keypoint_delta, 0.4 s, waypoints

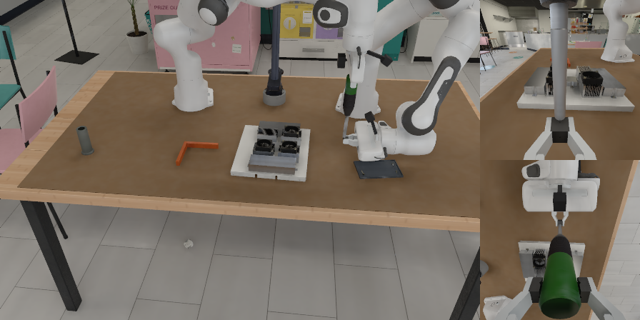R 336 612 1261, 1 100 0, -13 1 -99, 37. L 341 837 1261, -99 1 13, 13 0 99, 0. Camera 939, -2 59 81, 100 3 0

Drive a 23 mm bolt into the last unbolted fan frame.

R500502500495500464505499536 L500499500502500513498500488
